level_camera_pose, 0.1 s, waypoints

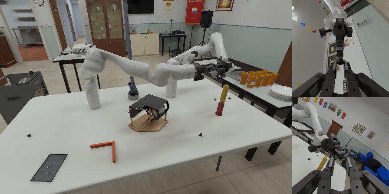R 343 250 762, 89 5 46, 42 -50 -76, 31. L 405 257 798, -56 -29 -78, 19 87 -46, 16. Camera 1410, -1 49 87, 100 1 0
R586563440589505546542450424031 L601564449444471422519587454016

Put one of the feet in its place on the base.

R587563441589505546542450424031 L601564449444471422519587454000
